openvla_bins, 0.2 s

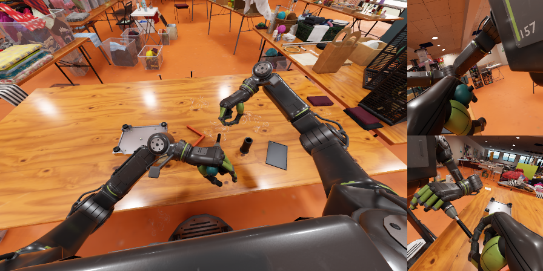R 97 -35 523, -8 93 37, -97 2 -25, 0, tips 19 41 106, 21 54 108, 7 45 65, -10 42 58, -22 41 53. L 67 135 404, 58 75 31, -79 41 46, 20, tips 15 -22 124, 15 -71 125, 7 -43 74, -10 -37 71, -21 -33 68. Base. Head -8 52. Camera 610, 0 -62 -79

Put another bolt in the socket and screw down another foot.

120 128 137 115 152 122 0 129 129 128 129 127 128 128 128 127 128 128 128 128 129 128 128 128 128 128 128 128 53 128 127 128 128 128 128 128 127 128 128 128 128 128 128 128 128 128 128 128 128
